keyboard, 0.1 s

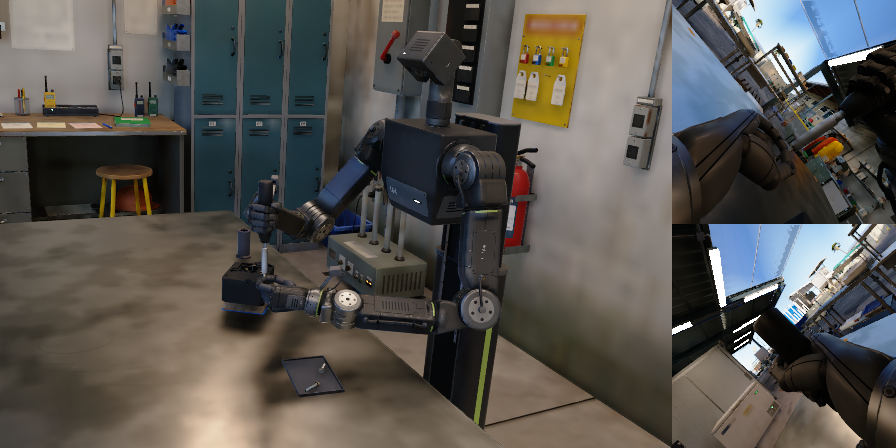R -92 380 1341, 72 -9 -68, -69 -14 -71, 0, tips 30 52 88, 17 29 62, 4 29 63, -7 23 59, -17 23 58. L -130 542 1381, -70 -17 70, 71 0 71, 0, tips 16 -34 90, 16 -45 91, 5 -38 53, -9 -36 47, -18 -35 43. Base. Camera 699, 2 28 96, 100 -6 0

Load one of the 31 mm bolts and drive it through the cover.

L> r1
